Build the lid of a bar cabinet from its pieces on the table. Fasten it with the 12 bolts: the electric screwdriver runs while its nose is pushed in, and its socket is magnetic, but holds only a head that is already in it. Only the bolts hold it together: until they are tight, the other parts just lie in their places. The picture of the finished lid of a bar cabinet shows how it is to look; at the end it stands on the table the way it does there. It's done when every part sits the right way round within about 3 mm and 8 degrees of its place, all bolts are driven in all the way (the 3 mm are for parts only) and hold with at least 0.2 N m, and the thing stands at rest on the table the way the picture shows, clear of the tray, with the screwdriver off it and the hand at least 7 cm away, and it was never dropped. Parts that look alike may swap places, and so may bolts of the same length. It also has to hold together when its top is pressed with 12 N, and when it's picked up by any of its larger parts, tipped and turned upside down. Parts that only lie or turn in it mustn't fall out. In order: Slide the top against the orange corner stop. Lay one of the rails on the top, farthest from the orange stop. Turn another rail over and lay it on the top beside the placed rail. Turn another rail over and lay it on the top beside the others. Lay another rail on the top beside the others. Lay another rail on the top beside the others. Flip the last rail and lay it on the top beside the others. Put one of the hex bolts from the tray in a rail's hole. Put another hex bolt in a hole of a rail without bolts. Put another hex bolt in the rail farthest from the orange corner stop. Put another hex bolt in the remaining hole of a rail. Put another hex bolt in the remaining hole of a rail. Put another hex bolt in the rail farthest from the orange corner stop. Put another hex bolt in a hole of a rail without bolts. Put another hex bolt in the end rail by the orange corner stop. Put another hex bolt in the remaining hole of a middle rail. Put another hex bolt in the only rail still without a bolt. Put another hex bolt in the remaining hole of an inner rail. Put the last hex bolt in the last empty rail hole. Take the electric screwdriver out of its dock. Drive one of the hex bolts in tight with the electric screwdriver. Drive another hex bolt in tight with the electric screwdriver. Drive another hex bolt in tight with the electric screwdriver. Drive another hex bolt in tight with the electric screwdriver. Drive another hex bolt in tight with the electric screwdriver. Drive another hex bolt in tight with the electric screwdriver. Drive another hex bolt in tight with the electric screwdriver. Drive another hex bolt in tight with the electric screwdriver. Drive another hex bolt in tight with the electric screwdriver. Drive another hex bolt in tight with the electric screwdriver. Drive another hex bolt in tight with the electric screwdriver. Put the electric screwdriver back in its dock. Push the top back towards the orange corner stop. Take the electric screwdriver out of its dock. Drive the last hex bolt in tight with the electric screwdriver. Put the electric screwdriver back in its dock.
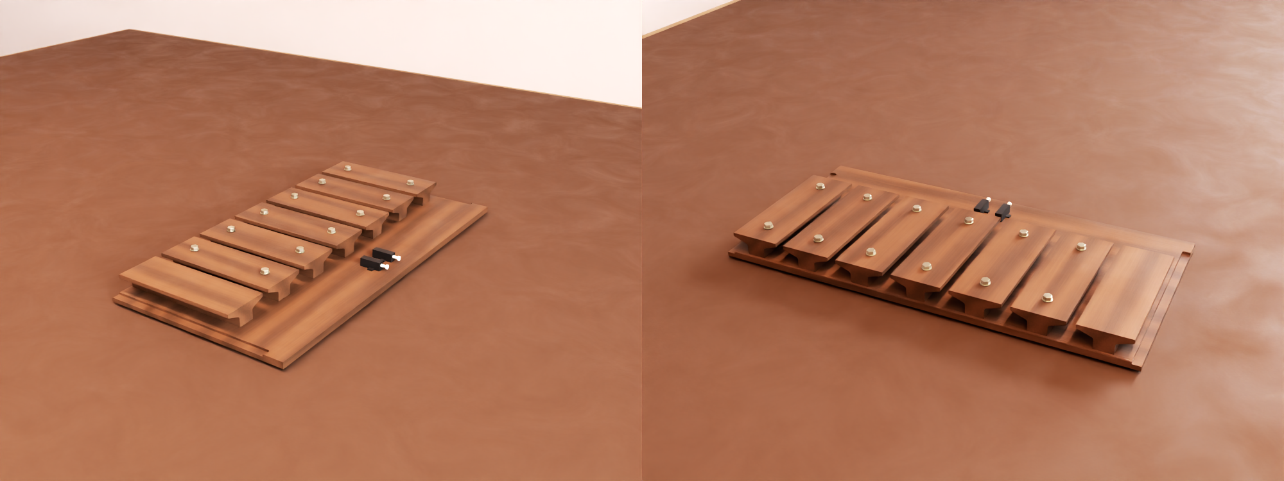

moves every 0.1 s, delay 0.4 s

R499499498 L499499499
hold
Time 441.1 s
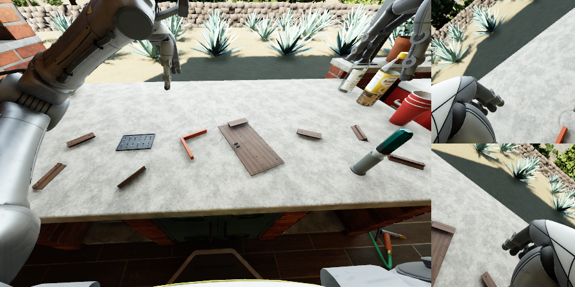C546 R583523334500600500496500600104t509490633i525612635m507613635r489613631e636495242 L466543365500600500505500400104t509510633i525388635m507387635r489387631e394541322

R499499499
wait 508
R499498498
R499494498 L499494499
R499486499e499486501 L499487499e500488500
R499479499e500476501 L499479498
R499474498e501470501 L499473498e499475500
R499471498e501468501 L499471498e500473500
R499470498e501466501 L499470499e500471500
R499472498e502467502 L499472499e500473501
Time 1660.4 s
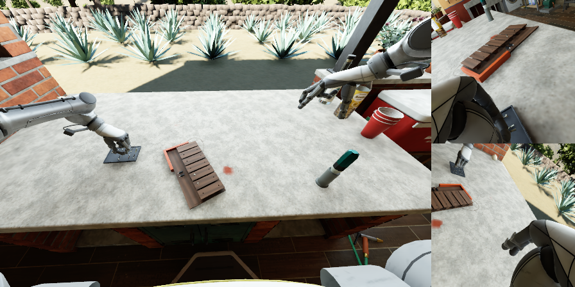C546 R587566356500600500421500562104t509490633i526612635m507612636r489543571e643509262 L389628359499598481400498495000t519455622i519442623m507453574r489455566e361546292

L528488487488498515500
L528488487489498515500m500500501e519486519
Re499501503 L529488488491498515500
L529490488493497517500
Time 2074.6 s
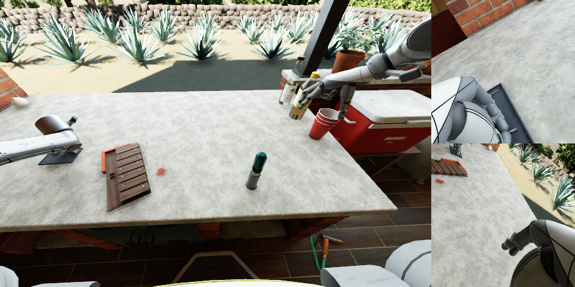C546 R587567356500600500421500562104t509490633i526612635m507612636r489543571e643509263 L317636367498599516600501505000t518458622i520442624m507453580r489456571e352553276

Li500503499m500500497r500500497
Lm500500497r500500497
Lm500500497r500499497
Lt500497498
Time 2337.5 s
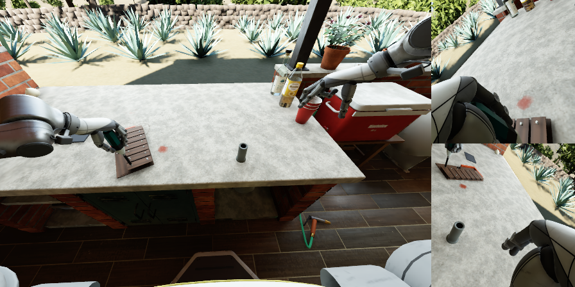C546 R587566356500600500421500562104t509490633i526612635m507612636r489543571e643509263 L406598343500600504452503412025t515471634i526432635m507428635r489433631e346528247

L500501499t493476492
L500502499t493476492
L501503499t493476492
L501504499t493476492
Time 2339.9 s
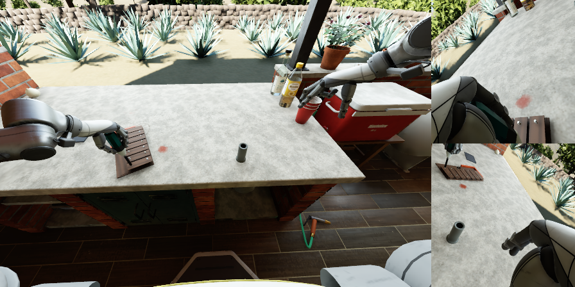C546 R587566356500600500421500561104t509490633i526612635m507612636r489543571e643509263 L407600343500600504452504412025t515471634i526431635m507428635r489433631e346529248

Lt493476492
L500503499t493476492
Lt493476492
Lt493476492
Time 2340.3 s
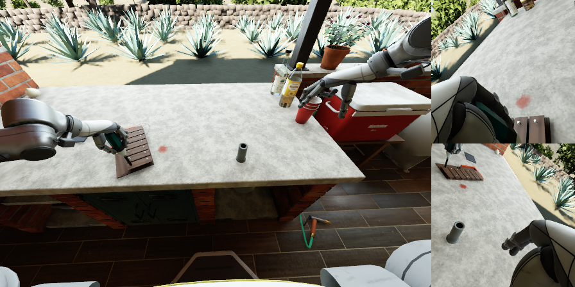C546 R587566356500600500421500562104t509490633i526612635m507612636r489543571e643509263 L407600343500600504452504412025t515471634i526431635m507428635r489433631e346529248

L500504499t493476492
Lt493476492
Lt493476492
L499503499t493476492
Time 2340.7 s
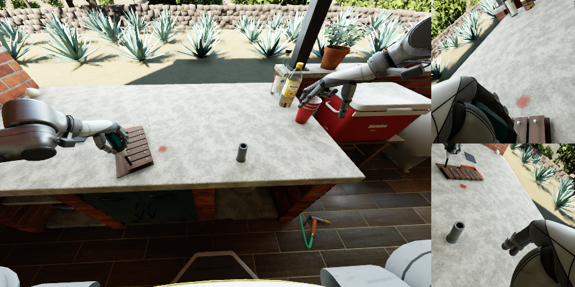C546 R587566356500600500421500562104t509490633i526612635m507612636r489543571e643509263 L407600343500600504452504412025t515471633i526431635m507428635r489433631e346529248

Lt493476492
L499504499t493476492
Lt493476492
Lt493476492
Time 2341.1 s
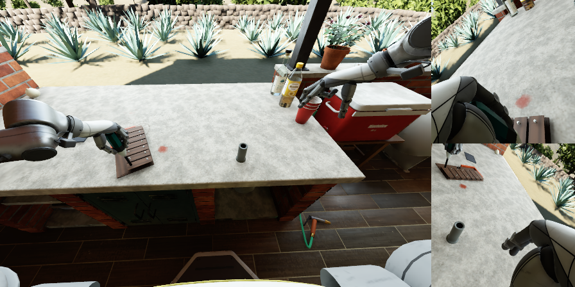C546 R587566356500600500421500562104t509490633i526612635m507612636r489543571e643509263 L407601343500600504452504412025t515471633i526431635m507428635r489433631e346529248

L500504499t493476492
Lt493476492
Lt493476492
Lt493476492m500513495
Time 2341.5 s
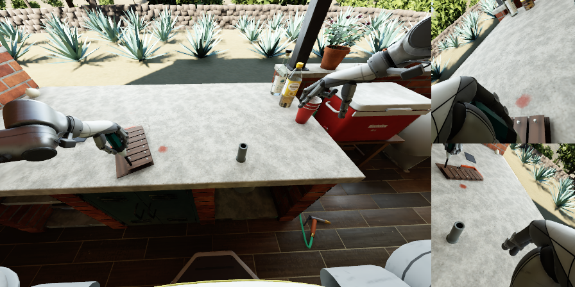C546 R587566356500600500421500562104t509490633i526612635m507612636r489543571e643509263 L406601343500600504452504412025t515471633i526431635m507428635r489433631e346529248

Lt493476492
L500504499t493476492
Lt493476492m499512495
Lt493476492
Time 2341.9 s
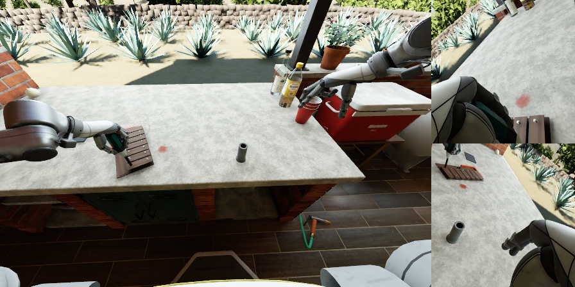C546 R587566356500600500421500562104t509490633i526612635m507612636r489543571e643509263 L407601343500600504452504412025t515471633i526431635m507428635r489433631e346529248

L499504499t493476492
Lt493476492
Lt493476492
Lt493476492
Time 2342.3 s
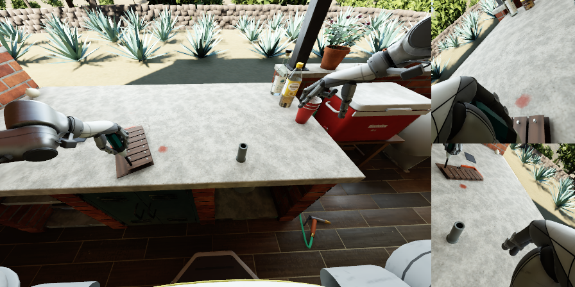C546 R587566356500600500421500562104t509490633i526612635m507612636r489543571e643509263 L407601343500600504452504412025t515471633i526431635m507428634r489433631e346529249

Lt493476492
Lt493476492
Lt493476492
Lt493476492
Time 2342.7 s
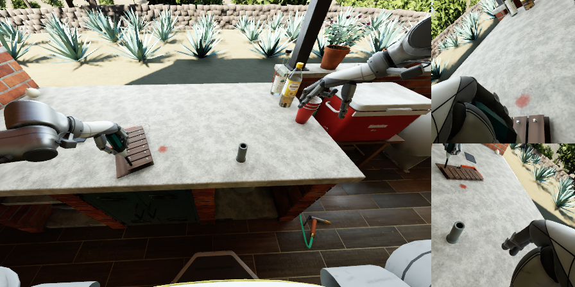C546 R587566356500600500421500562104t509490633i526612635m507612636r489543571e643509263 L406601343500600504452504412025t515471633i526431635m507428634r489433631e346529248

Lt493476492
Lt493477492
Lt493477493m500513495
L500503499t493477493
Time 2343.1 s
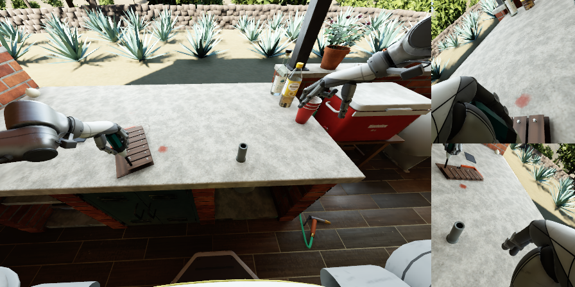C546 R587566356500600500421500561104t509490633i526612635m507612636r489543571e643509263 L406602343500600504452504412025t515471633i526431635m507428634r489433631e346529248

Lt493477492
Lt493477492
Lt493477492
Lt493477493
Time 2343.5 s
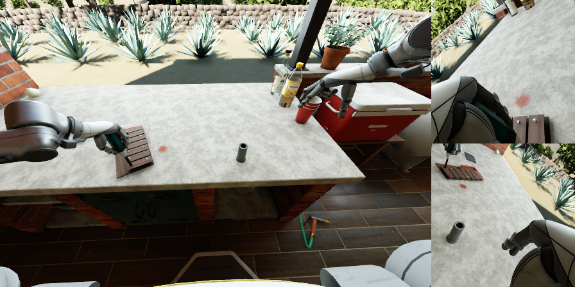C546 R587566356500600500421500562104t509490633i526612635m507612636r489543571e643509263 L406602343500600504452504412025t515471633i526432635m507428634r489433631e346529248

L500501499t493477493
L500497499t493477493
L497497503497500499500t493476493
L495498507494500497500t493476492e502499512
L494499512490500495500t493476492
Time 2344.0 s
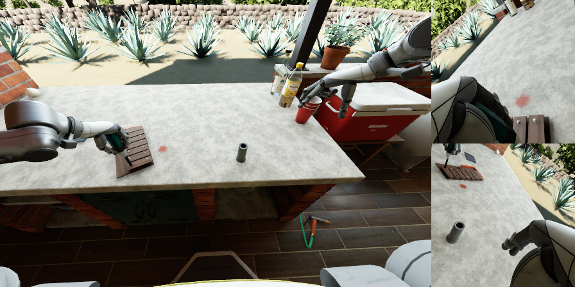C546 R587566356500600500421500562104t509490633i526612635m507612636r489543571e643509263 L407602343500600504452504412025t515471633i526432635m507428634r489433631e346529248

L491500516486500493500t493476492
L491501518484500492500t493476492
L491503518484500492500t493476492
L492503515486500494500t493476492
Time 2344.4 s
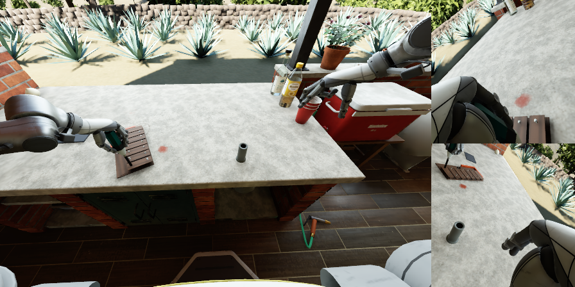C546 R587566356500600500421500562104t509490633i526612635m507612636r489543571e643509263 L405601345503600497452499412025t515471633i526432635m507428634r489433631e346529250

L494502511490500495500t493476492
L497499506494500497500t492476492
L499495501t492476492
L501489497504499503500t492476492
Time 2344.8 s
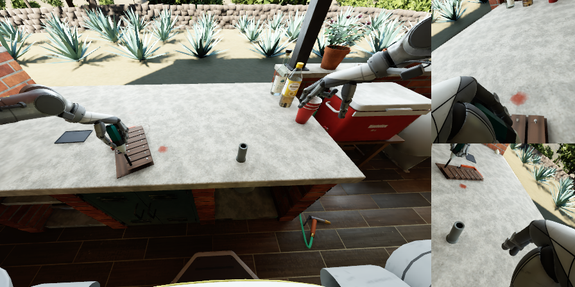C546 R587566356500600500421500562104t509490633i526612635m507612636r489543571e643509263 L402601352515595474451485414025t515471633i525432635m507428634r489433631e348532262

L503484495510500505500t492476492
L502482496513500506500t492476492
L500485499513500506500t492476492
L499491502513500506500t492476492
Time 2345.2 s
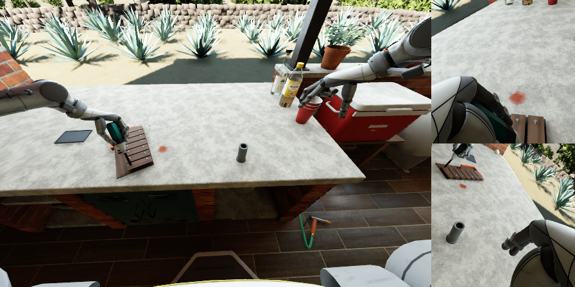C546 R587566356500600500421500562104t509490633i526612635m507612636r489543571e643509262 L401601354519593467450480416025t515471633i525432635m507428635r489433631e350535268

L499496503513500505500t492476492
L500499499513500505500t492476492
L501500494512500506500t492476492
L502500493509500504500t492476492
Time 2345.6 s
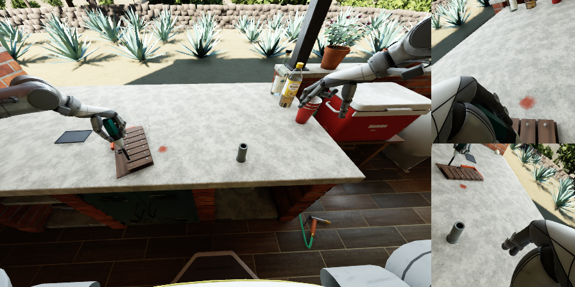C546 R587566356500600500421500561104t509490633i526612635m507612636r489543571e643509263 L401596354511598482451490413025t515471633i525432635m507428635r489433631e348531261

L502499496t492476492
Lt492476492
Lt492476492
Lt492476492
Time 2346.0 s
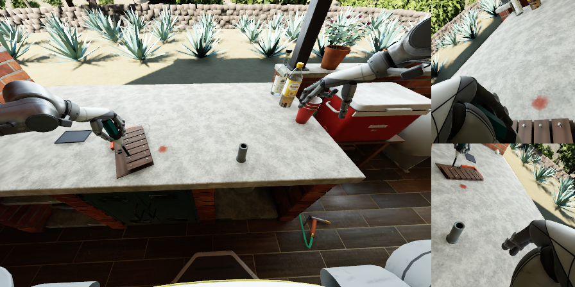C546 R587566356500600500421500561104t509490633i526612635m507612636r489543571e643509263 L401596354501600503452503413025t515471633i525432635m507428635r489433631e347529255

Lt492476492
Lt492476492
L500498499t492476492
Lt492476492
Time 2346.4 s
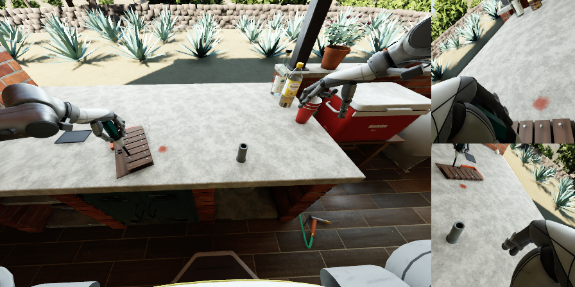C546 R587566356500600500421500562104t509490633i526612635m507612636r489543571e643509263 L401596354501600504452504413025t515471633i525432635m507428635r489433631e347529253

Lt492477492
Lt492477492
Lt492477492
Lt492477492
Lt492477492
Lt492477492
Lt492477492
Lt492477492
Lt492477492
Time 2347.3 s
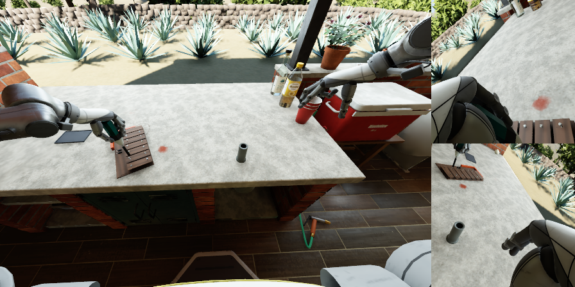C546 R587566356500600500421500562104t509490633i526612635m507612636r489543571e643509263 L401596354501600504452504413025t515471633i525432635m507428635r489433631e347529253

Lt492477492
Lt492477492
Lt492477492
Lt492477492m500513494
Lt492477493
Lt492477492
Lt492477493
Lt492476493
Lt492476493
Lt492476492m499512495
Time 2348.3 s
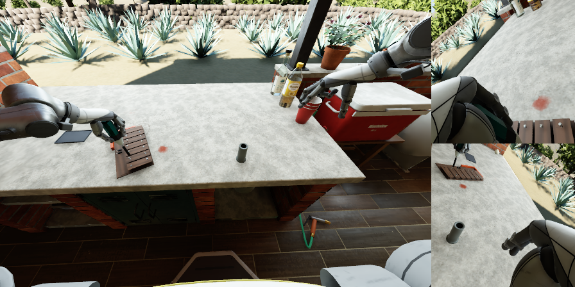C546 R587566356500600500421500562104t509490633i526612635m507612636r489543571e643509263 L401596354501600504452504413025t515471633i525433634m507428634r489433631e347529253

Lt492476492
Lt492476492
Lt492476492
Lt492476492
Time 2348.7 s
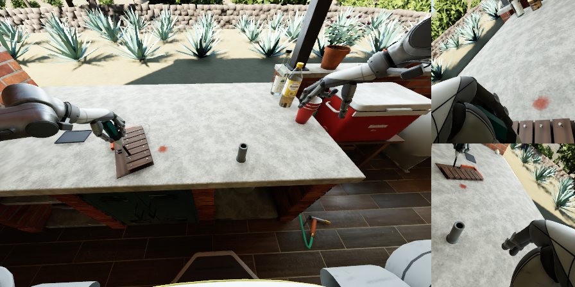C546 R587566356500600500421500562104t509490633i526612635m507612636r489543571e643509263 L401596354501600504452504413025t515472634i525433634m507428634r489433631e347529253

Lt492476492
Lt492476492
Lt492476492
Lt492476492
Lt492476492
Lt492476492
Lt492476492
Lt492476492
Lt492476492
Lt492476492
Lt491476492
Lt491476492
Lt491476492
Lt491476492
Lt491476492
Lt491476492
Lt491476492
Lt491476491
Lt491476491
Lt491476492
Lt491476492
Lt491476492
Lt491476492
